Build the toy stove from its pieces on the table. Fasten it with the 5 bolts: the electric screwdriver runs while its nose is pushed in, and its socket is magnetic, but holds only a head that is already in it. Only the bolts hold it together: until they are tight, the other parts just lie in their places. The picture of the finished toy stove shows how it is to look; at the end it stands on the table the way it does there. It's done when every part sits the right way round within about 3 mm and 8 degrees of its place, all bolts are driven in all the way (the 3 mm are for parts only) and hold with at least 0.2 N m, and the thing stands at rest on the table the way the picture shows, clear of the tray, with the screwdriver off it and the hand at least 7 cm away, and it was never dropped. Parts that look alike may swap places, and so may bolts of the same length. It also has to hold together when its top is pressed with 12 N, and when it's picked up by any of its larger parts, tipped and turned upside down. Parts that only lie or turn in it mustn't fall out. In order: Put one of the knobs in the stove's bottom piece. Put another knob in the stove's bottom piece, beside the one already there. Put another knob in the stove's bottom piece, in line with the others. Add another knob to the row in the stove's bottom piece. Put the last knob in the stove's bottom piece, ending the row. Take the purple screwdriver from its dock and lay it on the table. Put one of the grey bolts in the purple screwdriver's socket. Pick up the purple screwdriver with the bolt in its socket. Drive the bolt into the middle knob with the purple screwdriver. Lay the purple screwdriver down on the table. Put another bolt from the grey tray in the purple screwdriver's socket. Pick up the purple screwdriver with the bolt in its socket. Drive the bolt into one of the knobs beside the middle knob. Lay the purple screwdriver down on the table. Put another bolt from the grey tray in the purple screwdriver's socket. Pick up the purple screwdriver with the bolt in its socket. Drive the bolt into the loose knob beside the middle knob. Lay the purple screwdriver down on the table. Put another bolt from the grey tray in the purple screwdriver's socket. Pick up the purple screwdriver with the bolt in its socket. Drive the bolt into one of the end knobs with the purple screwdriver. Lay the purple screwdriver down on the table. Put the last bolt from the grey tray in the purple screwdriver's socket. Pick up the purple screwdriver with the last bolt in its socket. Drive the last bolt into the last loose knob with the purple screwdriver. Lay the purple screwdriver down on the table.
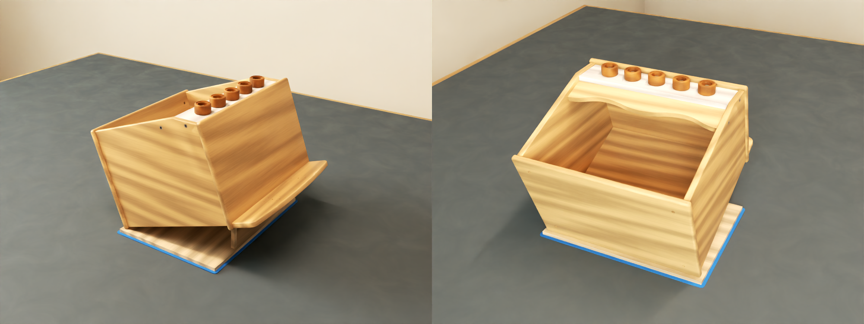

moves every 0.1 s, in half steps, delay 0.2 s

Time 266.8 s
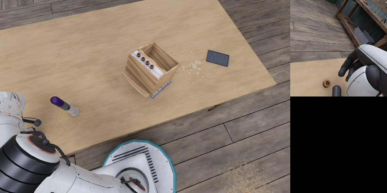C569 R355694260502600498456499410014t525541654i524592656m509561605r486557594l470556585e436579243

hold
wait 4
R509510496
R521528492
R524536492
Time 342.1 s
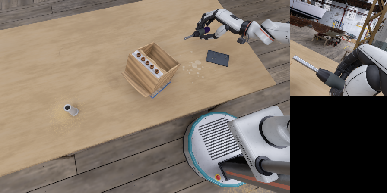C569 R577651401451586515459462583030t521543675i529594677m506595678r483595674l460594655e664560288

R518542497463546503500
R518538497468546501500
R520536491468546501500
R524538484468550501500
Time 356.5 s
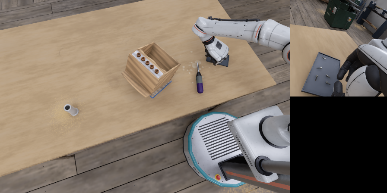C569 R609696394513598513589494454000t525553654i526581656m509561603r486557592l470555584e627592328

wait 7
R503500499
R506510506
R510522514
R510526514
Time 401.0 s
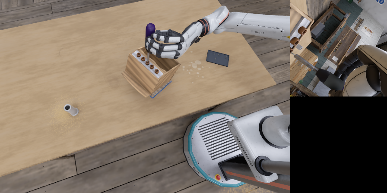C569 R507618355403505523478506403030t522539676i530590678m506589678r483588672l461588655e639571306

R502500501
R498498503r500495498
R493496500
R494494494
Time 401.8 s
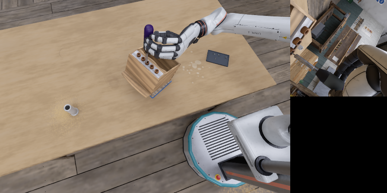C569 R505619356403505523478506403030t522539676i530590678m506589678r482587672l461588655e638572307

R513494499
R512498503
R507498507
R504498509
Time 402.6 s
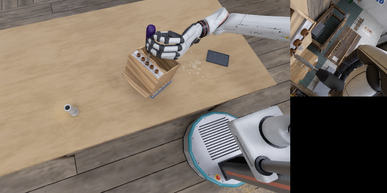C569 R507620356403505523478506403030t522539676i530590678m506589678r482587672l461588655e639571307

R503498499
R503498499
R503498499
R504500498
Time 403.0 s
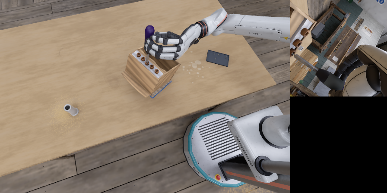C569 R506620355403505523478506403030t522539676i530590678m506589678r482588672l461588655e638572307

hold
R503496499
hold
hold
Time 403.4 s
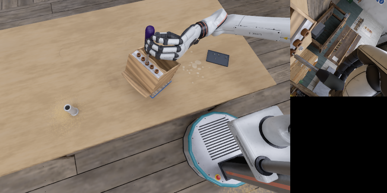C569 R506620355403505523478506403030t521539676i530590678m506589678r482588672l461588655e638572307

hold
Rm500494498
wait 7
R504496498
R505496496
R507496497
R504496500
R503496502
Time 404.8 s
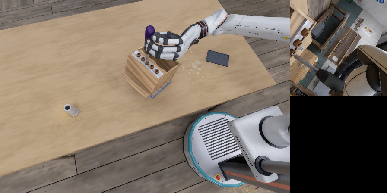C569 R506620355403505523478506403030t521539676i530590678m506589678r482588672l461588655e639572307

R501496503
R499496502
R498496499
R499498494
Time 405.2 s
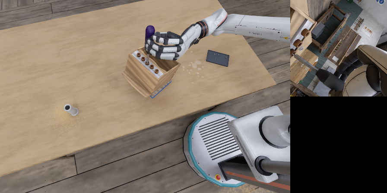C569 R507620355403505523478506403030t521539676i530590678m506589678r482588672l461588655e638572307

R503498492
R505498492
R509496494
R508496498
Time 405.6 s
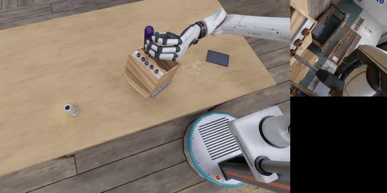C569 R506621355403505523478506403030t521539676i530590678m506589678r482588672l461588655e638572307

R508496503
R506498506
R501498506
R498498503
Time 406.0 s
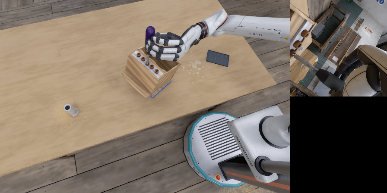C569 R507621355403505523478506403030t521539676i530590678m506589678r482588672l461588655e639571306

R497496498
R499496494
R502496494
R503498495
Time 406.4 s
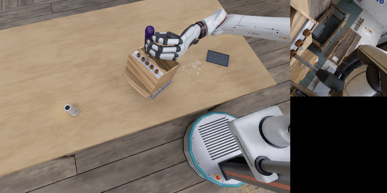C569 R506621356403505523478506403030t521539676i530590678m506589678r482588672l461588655e638572307

R507498497
R506496499
hold
R503496499
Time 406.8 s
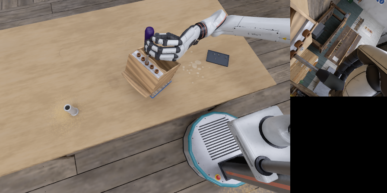C569 R506621355403505523478506403030t521539676i530590678m506589678r482588672l461588655e638572307

hold
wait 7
R501496498
R501494498
R501496498
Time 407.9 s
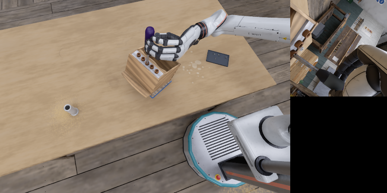C569 R506621355403505523478506403030t521539676i530590678m506589678r482588672l461588655e638572307

hold
R501500498t498526493
hold
R504500498
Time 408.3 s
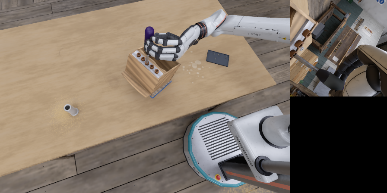C569 R506621355403505523478506403030t521539676i530590678m506589678r482588672l461588655e638572307

hold
R503500499t498526492
hold
R504496498
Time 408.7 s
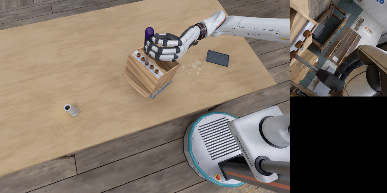C569 R506622355403505523478506403030t521539677i530590678m506589678r482588672l461588655e638572307

R504496498
hold
hold
hold
hold
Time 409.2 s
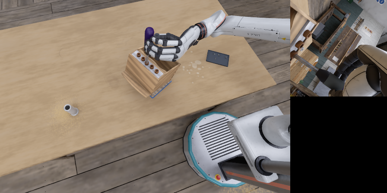C569 R506622355403505523478506403030t521539676i530590678m506589678r482588672l461588655e638572307

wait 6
R504496498
R507496497
hold
R504496500
R501496503
hold
R498496499
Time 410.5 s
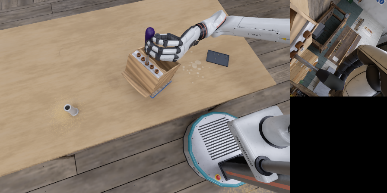C569 R506622355403505523478506403030t521539676i530590678m506589678r482588672l461588655e638572307

R498496496
R500496493
R505496492
R509496494
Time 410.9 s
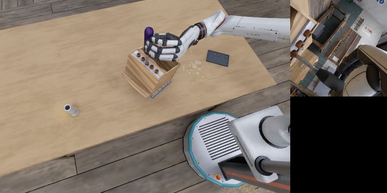C569 R506622355403505523478506403030t521539676i530590678m506589678r482588672l461588655e638572307

R509498496
R508498503r501495498
R506496506
R501496506
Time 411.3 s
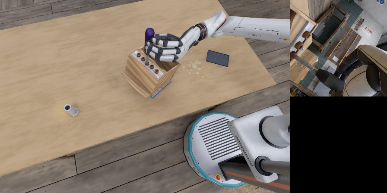C569 R506622354403505523478506403030t521539676i530590678m506589678r482588672l461588655e638572307

R498498503r500496499
R497498501
R498496496
R502496494
